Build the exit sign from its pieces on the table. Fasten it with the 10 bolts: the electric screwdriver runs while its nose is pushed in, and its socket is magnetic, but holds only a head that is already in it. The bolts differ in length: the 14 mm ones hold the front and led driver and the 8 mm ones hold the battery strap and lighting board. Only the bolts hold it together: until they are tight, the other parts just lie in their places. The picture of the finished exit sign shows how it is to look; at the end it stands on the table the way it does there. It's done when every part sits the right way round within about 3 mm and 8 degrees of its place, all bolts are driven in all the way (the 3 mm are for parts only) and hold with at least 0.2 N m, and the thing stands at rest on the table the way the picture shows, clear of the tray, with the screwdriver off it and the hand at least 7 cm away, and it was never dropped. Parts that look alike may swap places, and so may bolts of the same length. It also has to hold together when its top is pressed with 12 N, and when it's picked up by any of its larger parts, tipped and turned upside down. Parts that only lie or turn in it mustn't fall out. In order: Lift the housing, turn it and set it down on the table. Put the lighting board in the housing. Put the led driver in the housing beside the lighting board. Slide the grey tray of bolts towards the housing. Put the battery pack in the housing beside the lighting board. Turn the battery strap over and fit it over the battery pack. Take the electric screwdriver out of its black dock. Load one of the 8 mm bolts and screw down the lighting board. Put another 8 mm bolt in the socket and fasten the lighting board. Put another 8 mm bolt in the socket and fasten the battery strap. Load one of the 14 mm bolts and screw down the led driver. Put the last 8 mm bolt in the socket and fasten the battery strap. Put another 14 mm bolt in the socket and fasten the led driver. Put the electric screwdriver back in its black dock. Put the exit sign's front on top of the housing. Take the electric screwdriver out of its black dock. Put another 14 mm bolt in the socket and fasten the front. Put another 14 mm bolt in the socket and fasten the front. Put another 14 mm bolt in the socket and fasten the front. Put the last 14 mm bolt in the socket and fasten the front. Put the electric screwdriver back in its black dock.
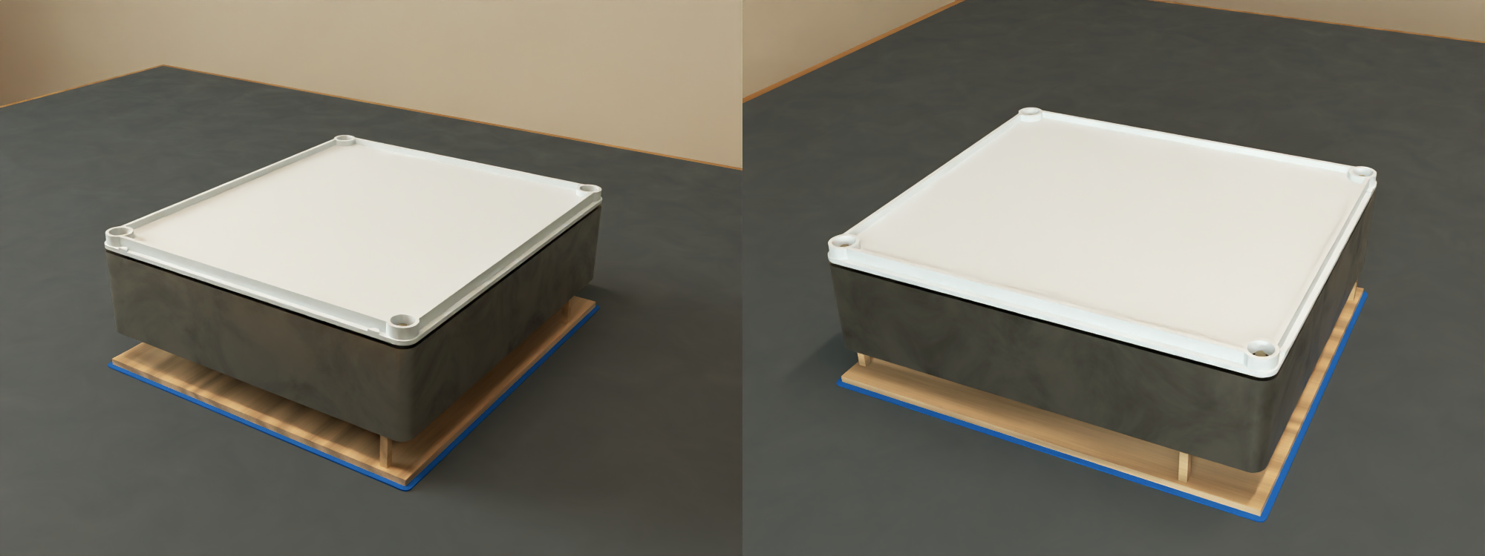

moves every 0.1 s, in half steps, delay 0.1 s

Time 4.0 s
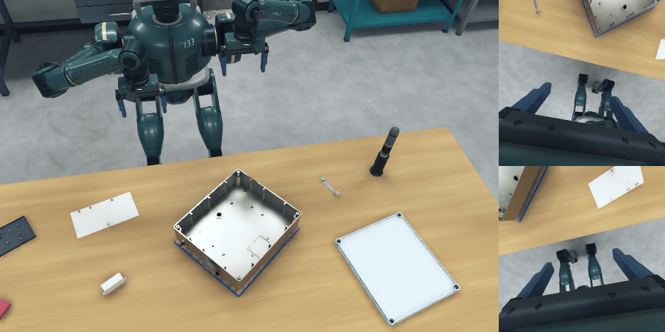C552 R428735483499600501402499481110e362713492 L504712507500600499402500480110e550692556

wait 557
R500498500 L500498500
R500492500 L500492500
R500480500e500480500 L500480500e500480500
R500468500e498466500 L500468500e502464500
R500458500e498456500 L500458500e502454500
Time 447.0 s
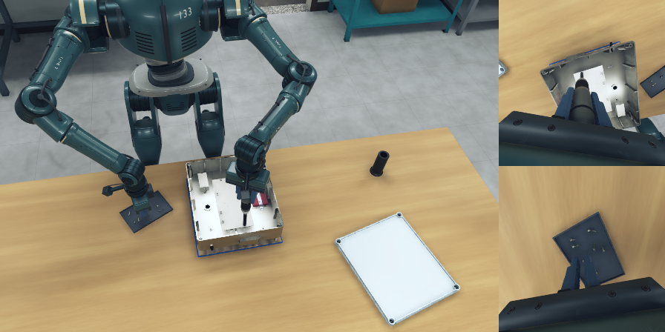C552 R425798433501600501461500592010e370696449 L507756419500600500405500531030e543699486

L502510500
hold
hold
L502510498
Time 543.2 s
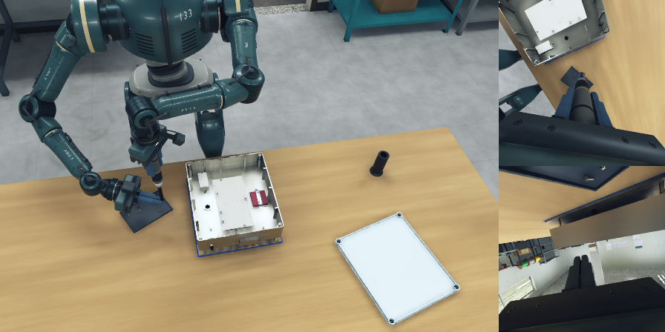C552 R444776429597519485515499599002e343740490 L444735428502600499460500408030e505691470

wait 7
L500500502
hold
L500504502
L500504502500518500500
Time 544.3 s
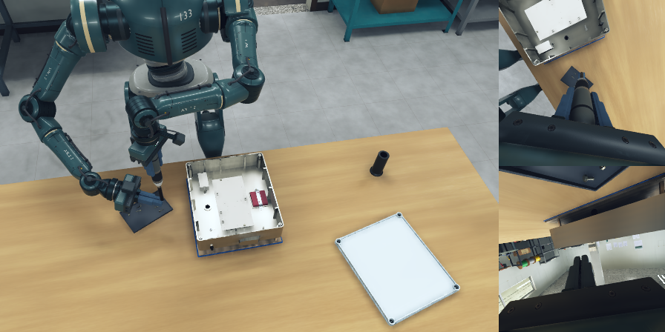C552 R444776429597519485515499599002e343740490 L444735429502600499460499408030e505691470

R500498500 L500504502500554500500
L502504500502582500500
L502504500502594500500
L500502500500596500500
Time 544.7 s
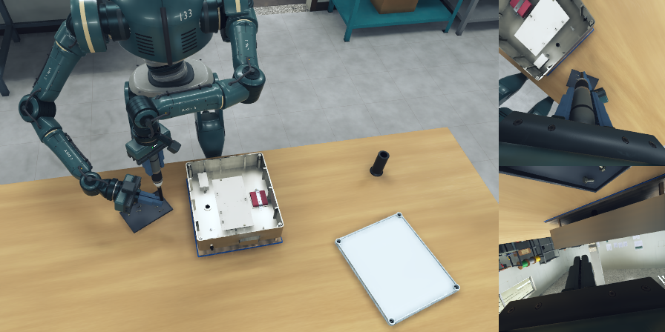C552 R444777429597519485515499599002e343740490 L444735429501600498432500427030e506691470

L500502500500596500500
L500502500500596500500
L502502500500596500500e504492500
Re500500500 L502502500500596500500
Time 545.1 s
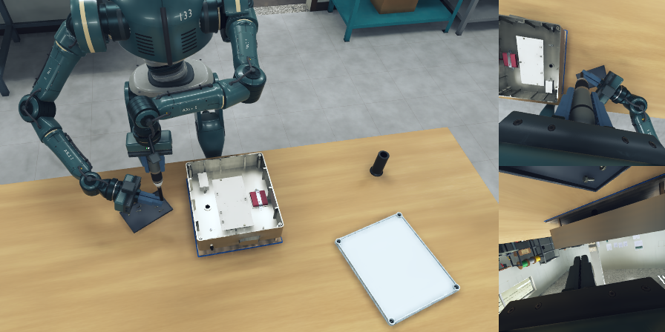C552 R444777429597519485515499599002e343740490 L444735428500600498401500488030e506691470

L502502500500596500500e502494500
Re496506500 L500502500500578500500
L498498500500542500500e500492498
Re496506500
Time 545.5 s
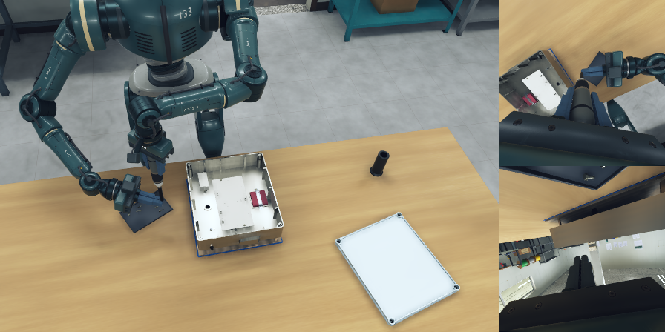C552 R444777429597519485515499599002e344739490 L444736428499600499416500554030e507690470

Le500494500
hold
hold
hold
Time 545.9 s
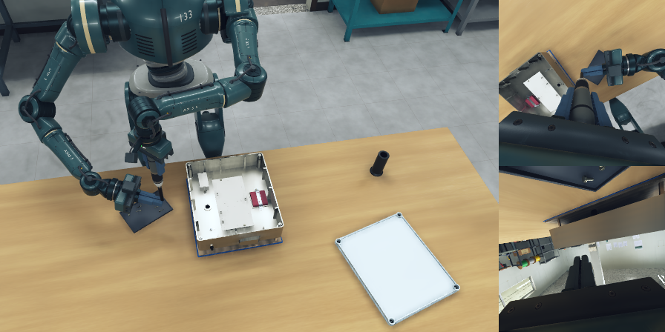C552 R444776429597519485515499599002e343740490 L443735429500600498417501556030e507689470

L500500500
hold
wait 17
R500500500500500500514
R500500500500500500508
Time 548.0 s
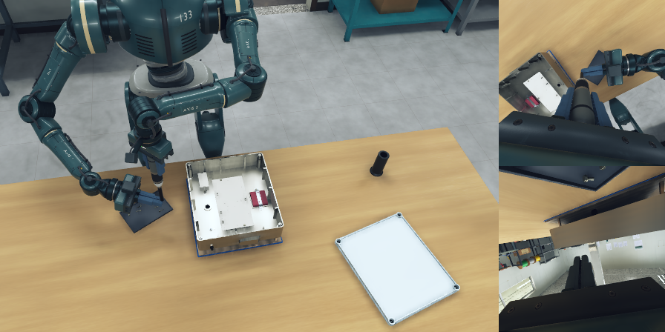C552 R444776429597519485515499599002e343740490 L443735428499600499417500555030e507689470

hold
hold
hold
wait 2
R490498503 L508488501
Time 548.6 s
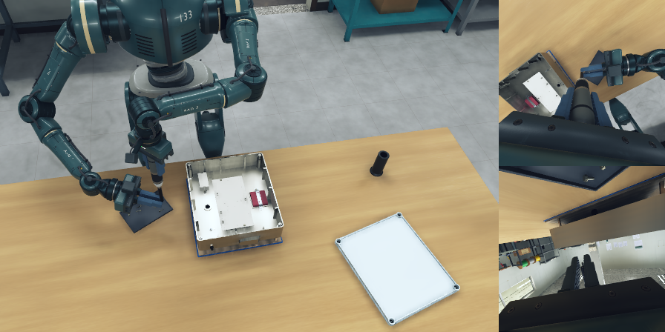C552 R444776429597519485515499599010e343740489 L443736428499600498417500555030e507689470

R473494506502498502500 L518476504500498500500
R463498507517500510500 L544476504500496500500
R465508509536502521500 L572488507500492500500
R469518509551504533500 L594500509500490500500
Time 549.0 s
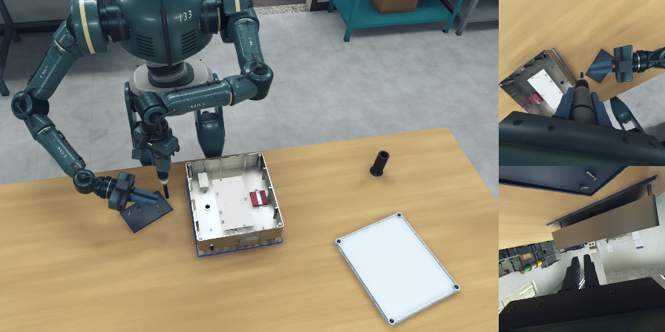C552 R438776430596525487515492598010e339737490 L450732429499600498416501554030e511688470

R469520509561506540500 L600506509500490500500
R469522509564512542500 L599506511502490500500e583504532
R469524509564516544500 L599506513502490500500
R469524507560520548500 L603506514500490500500
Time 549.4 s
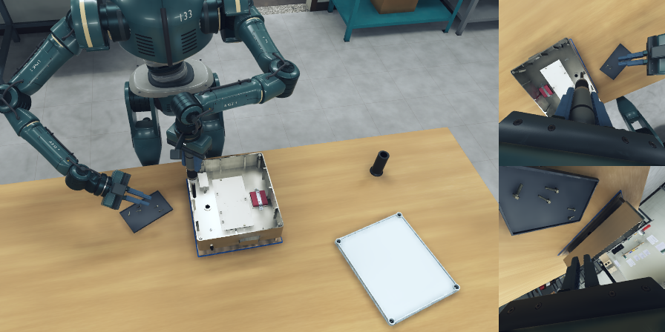C552 R433780432586550497526461588010e334721479 L468733431499600498412500548030e529690476

R471522507558522550500 L605506512500490500500
R471518507553526551500 L605502512500490500500
R469520509549530555500 L603502514500490498500
R467520507543534556500 L601502513500490498500e559494552
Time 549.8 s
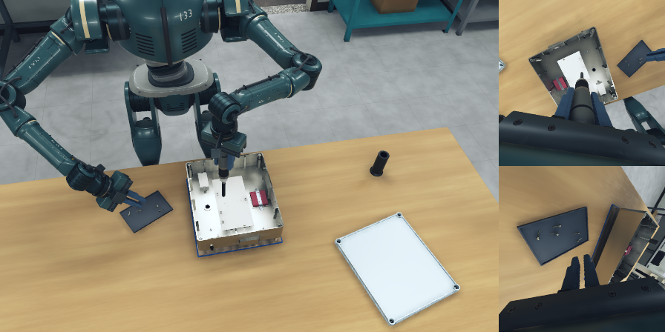C552 R426784434565575512555443561010e338710469 L490735433499600498409500541030e545692485

R467518507539536558500 L601500512500490500500
R465516507535538559500 L598504509500490500500
R465516507530538563500 L592514509502490500500
R467518507524538561500 L568530504
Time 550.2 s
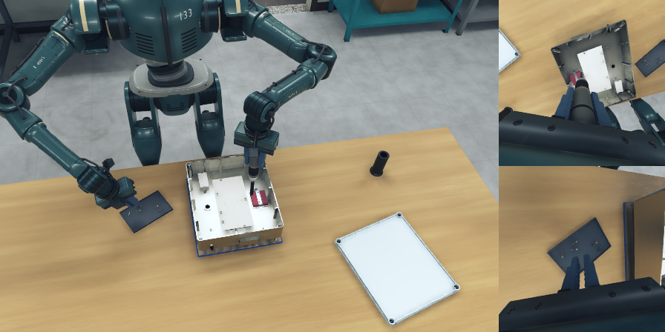C552 R420788435534591524588460527010e347704460 L512736436499600498406500534030e557691497

R469522507521536558500 L536546501500496500500
R477532508514526542500 L510556501
R488538503508514523500 L498556500
R494532503 L496548500
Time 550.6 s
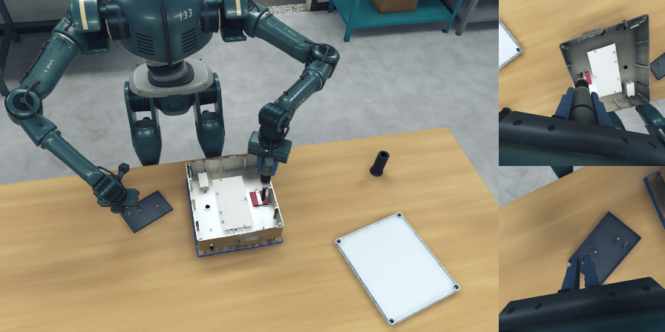C552 R413794436503594534600498499010e358703454 L521746436499600499405500531030e561695502

L498536502
L498520502
hold
hold
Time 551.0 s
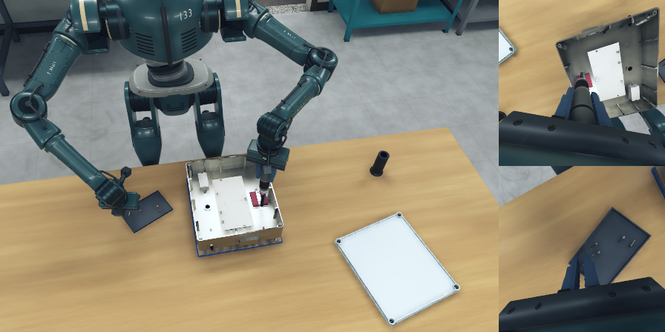C552 R413797437501594535600500498010e360706454 L521753437499600499405500531030e560699502

hold
hold
hold
hold
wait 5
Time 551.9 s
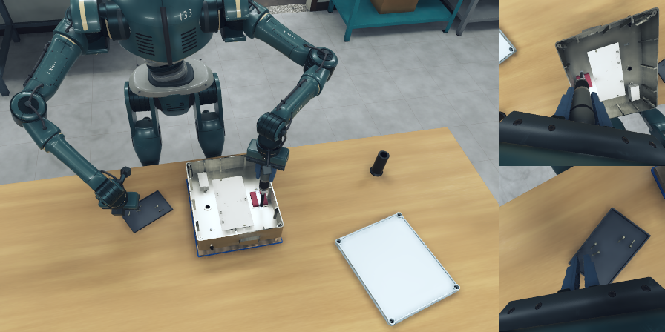C552 R413797437501594535600500498010e360706454 L521753437499600498405500531030e560699502

hold
hold
hold
hold
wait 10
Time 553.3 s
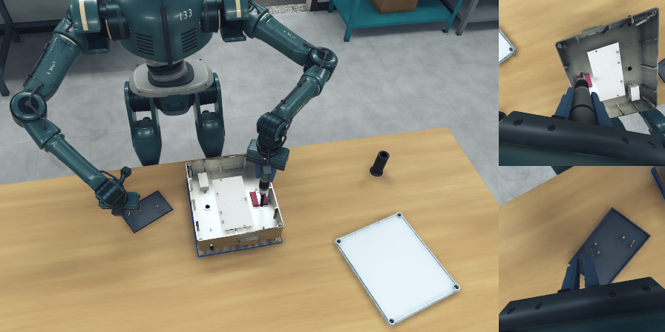C552 R413797437501594535600500498010e360706454 L521753437499600498405500531030e560699502

hold
hold
hold
hold
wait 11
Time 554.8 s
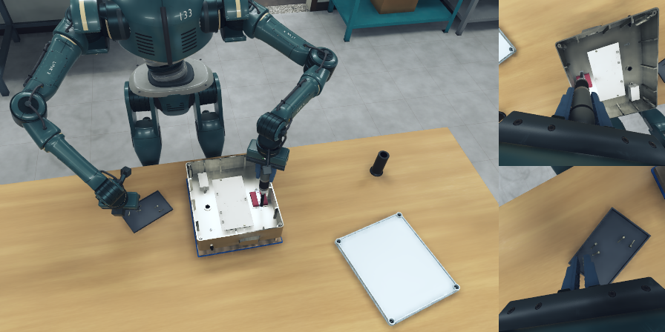C552 R413797437501594535600500498010e360706454 L521753437499600498405500531030e560699502

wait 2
L500502500
L500506502
L500508502
L502506502
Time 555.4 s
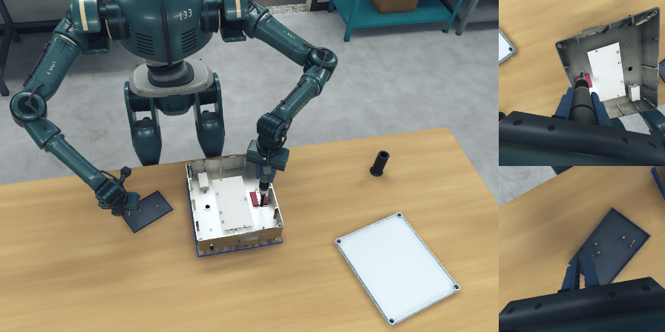C552 R413797437501594535600500498010e360706454 L521754437499600498405500531030e560699502

L502506500
L500506500e502496500
hold
hold
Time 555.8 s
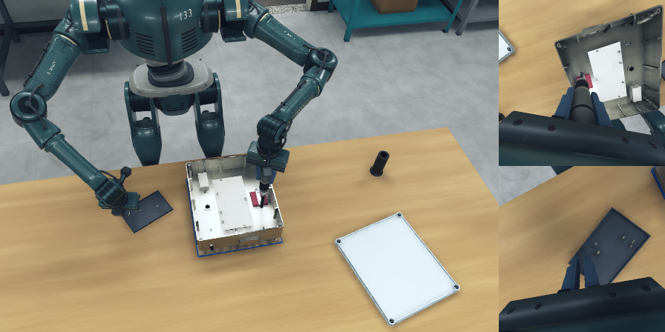C552 R413797437501594535600500498010e360706454 L521756437499600498405500531030e560699502

hold
hold
L500498500
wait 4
L500500500
L500502500
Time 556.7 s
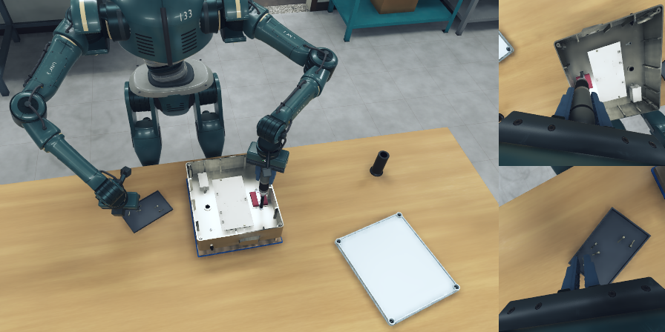C552 R413797437501594535600500498010e360706454 L521756437499600498405500531030e560699502

L502504500
hold
hold
L500502500
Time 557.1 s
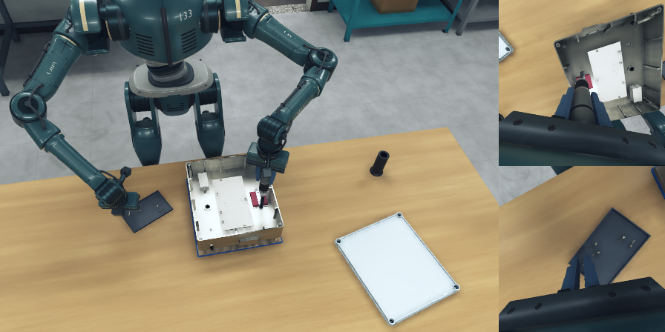C552 R413797437501594535600499498010e360706454 L521757437499600498405499531030e560699502

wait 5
L502500502
hold
L502500502
L502500502500500498500
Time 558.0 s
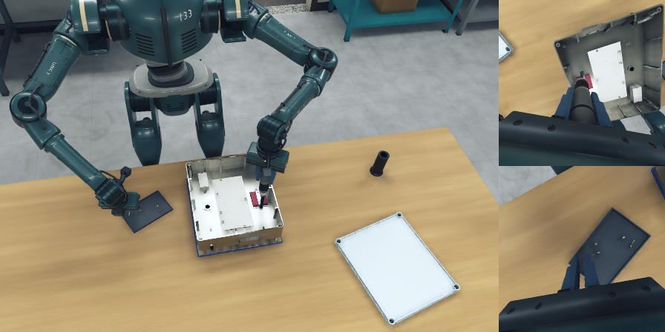C552 R413797437501594535600499498010e360706454 L521757437499600498405500531030e561699503

hold
hold
hold
hold
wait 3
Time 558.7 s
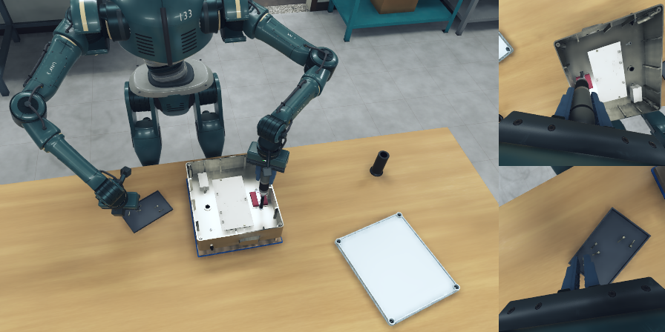C552 R413797437501594535600499498010e360706454 L521757437499600498405500531030e561699503

hold
hold
hold
L504500500
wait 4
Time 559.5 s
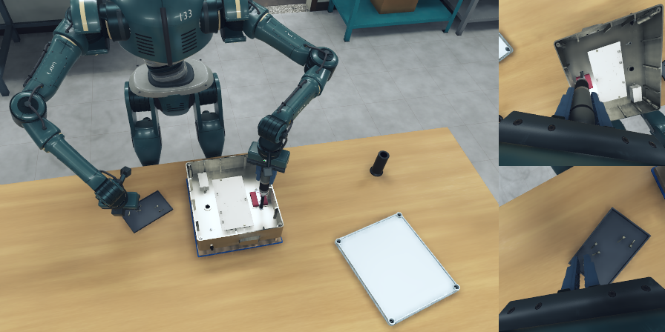C552 R413797437501594535600499498010e360706454 L521757437498600498405499531030e561699503

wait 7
L502502500
L502504500
L502508500
L502510500
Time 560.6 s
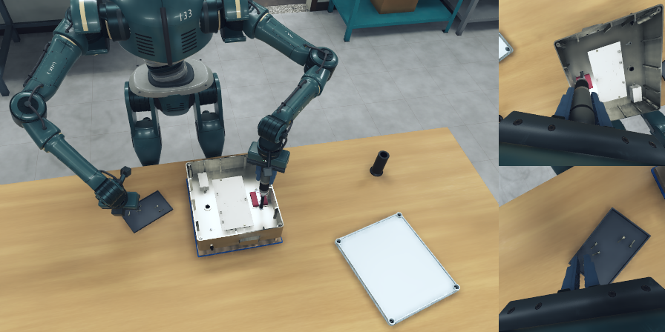C552 R413797437501594535600499498010e360706454 L521757437498600498405499531030e561699503

hold
L502508500
L502510500
hold
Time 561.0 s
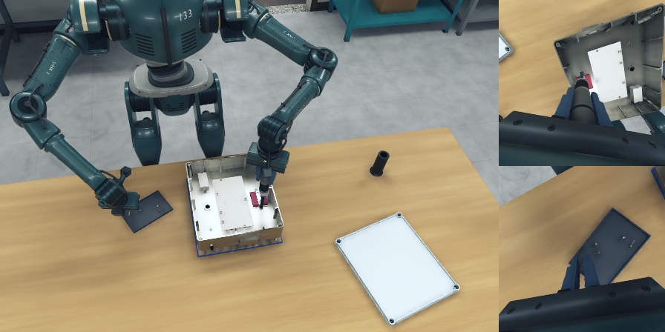C552 R413797437501594535600499498010e360706454 L521757437499600498405499531030e561700503

L502510502
hold
L502510500
L502510500
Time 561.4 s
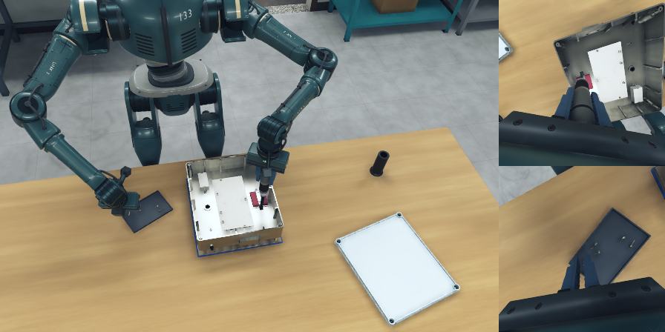C552 R413797437501594535600499498010e360706454 L521757437499600498405500531030e561700503

hold
hold
L502510500
hold
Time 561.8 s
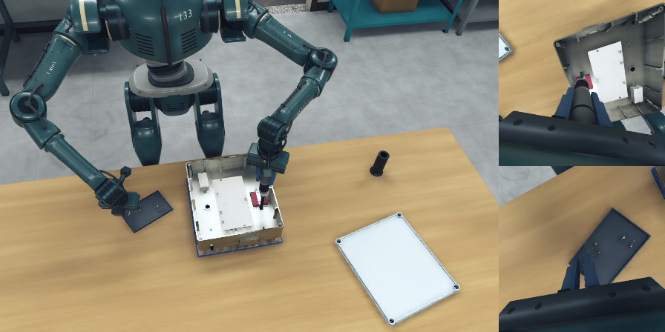C552 R413797437501594535600499498010e360706454 L521758437499600498405499531030e561700503

L502512500
hold
hold
hold
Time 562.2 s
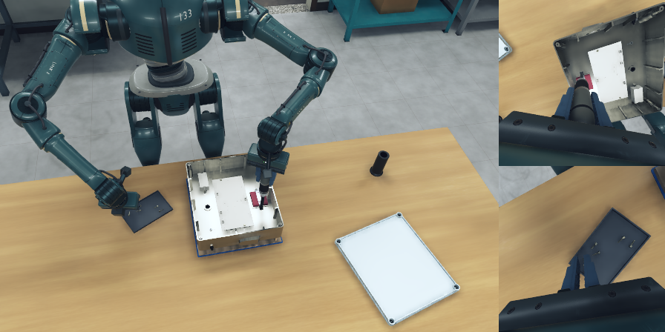C552 R413797437501594535600499498010e360706454 L521758437499600498405499531030e560700503

hold
hold
L502510502
hold
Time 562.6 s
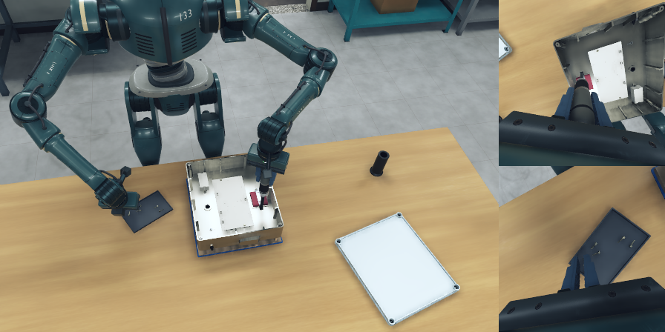C552 R413797437501594535600499498010e360706454 L521758437499600498405499531030e560700503

L502512500
hold
L502510500
hold
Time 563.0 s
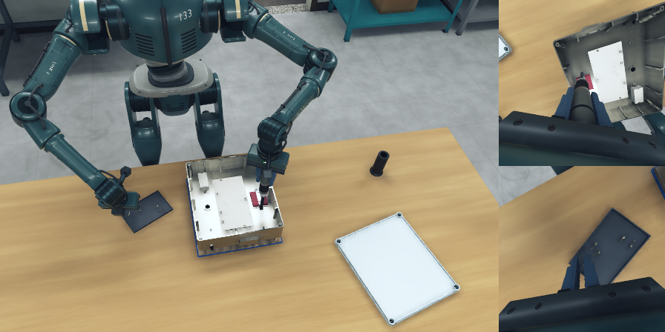C552 R413797437501594535600499498010e360706454 L521758437499600498405499531030e560700503

hold
hold
hold
hold
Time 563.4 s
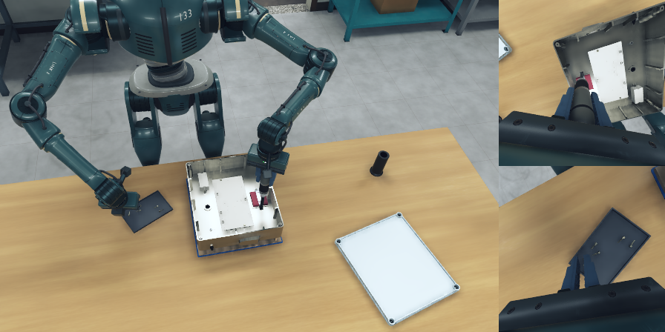C552 R413797437501594535600499498010e360706454 L521758437499600498405499531030e560700503

hold
Le475594512
hold
hold
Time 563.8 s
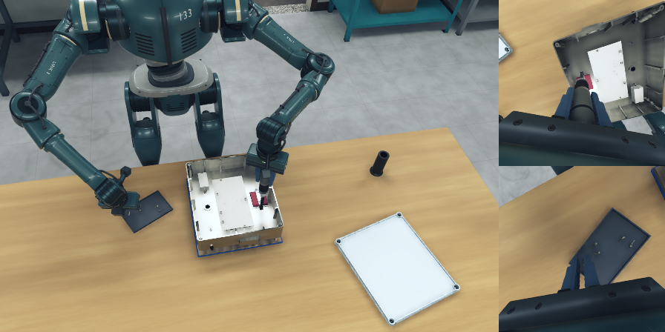C552 R413797437501594535600499498010e360706454 L521758437500600498405500532030e559705503

hold
hold
hold
hold
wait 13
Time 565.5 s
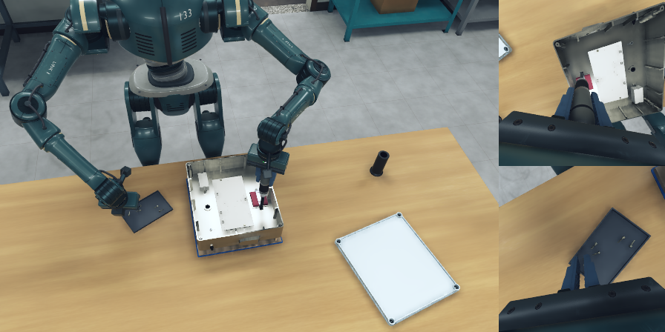C552 R413797437501594535600499498010e360706454 L521758437499600498405499531030e557712504

hold
hold
hold
hold
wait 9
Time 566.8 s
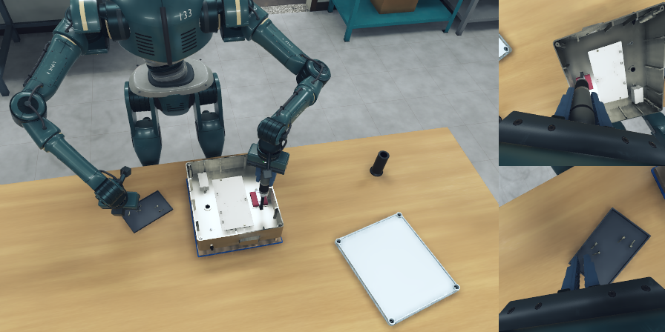C552 R413797437501594535600499498010e360706454 L521758437499600498405499531030e557712504

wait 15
R502510498500496500500 L502498502
R502520500500492502500 L502486502
R502524500502492502500 L500466502
R500522500502494500500 L500438502
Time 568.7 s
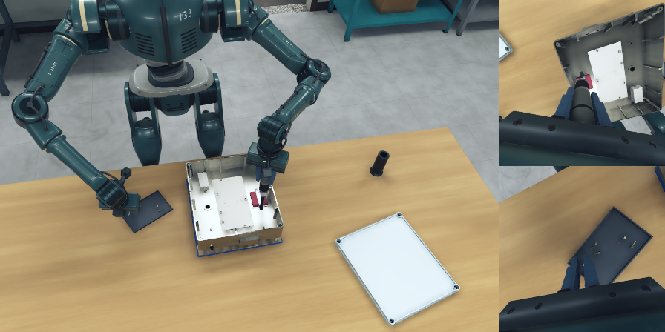C552 R413799437500594535600500501010e362707454 L521757437499600498405500531030e558711504

R500518502 L496416502
R498514500498498500500 L494412499e507450487
L476422498e504438478
R500502500 L452440496e491448469
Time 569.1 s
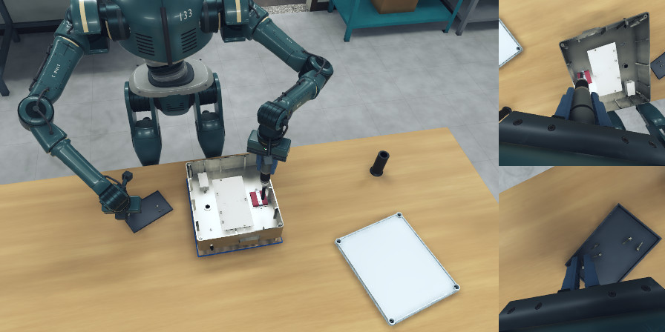C552 R413803437499594535600500504010e364709454 L521742437500600498405500531030e558705502

L426462493500502500500e476458460
R500502500 L414476492
L408486493e458484454
L406490495e456476454
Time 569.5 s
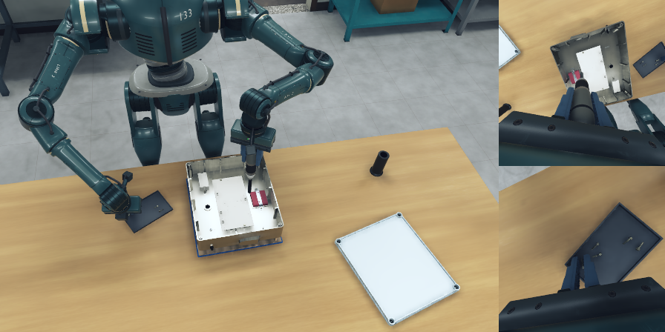C552 R413803437498594535600500504010e364709454 L510734436500600498405501532030e554696494

L406490495500502500500
L404492495e444484453
L412492496
L424492497500500500500
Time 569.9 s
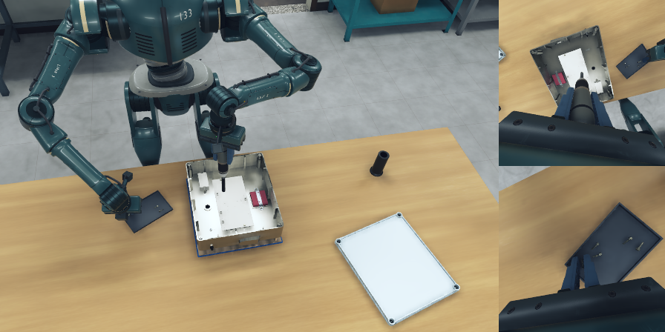C552 R413803437498594535600500504009e364710454 L487732435500600498405501533030e544692484

L446494497
L464496497
L482496498
hold
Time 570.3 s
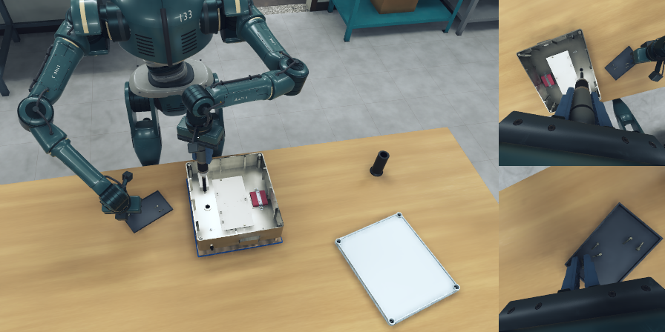C552 R413803437498594535600500504010e364710454 L475731435500600498405501533030e535691478

hold
L500500500
hold
hold
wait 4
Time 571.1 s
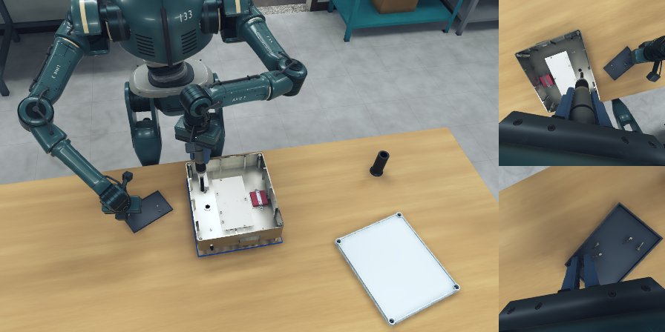C552 R413803437498594535600500504010e364710454 L474731435500600498405501533030e534691478

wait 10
R500500500
R500498500
R500498502
hold
R500500502
R500502500
hold
hold
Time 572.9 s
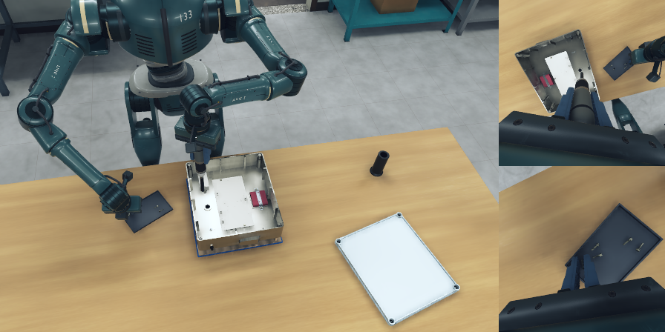C552 R413803437498594535600500504010e363710454 L474731435500600498405501533030e534691478

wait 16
R500500500500500500491
hold
hold
hold
hold
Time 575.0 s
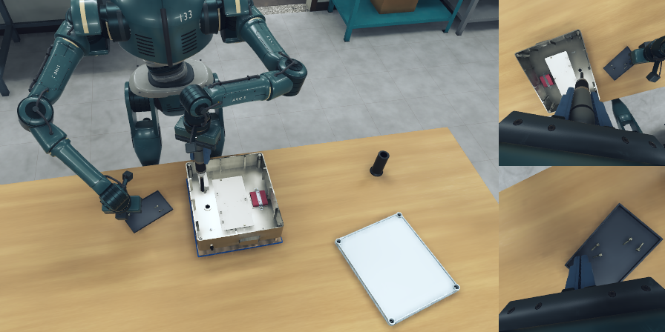C552 R413803437498594535600500504001e363710454 L474731435500600498405501533030e534691478

hold
hold
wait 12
R500498500
R500484500
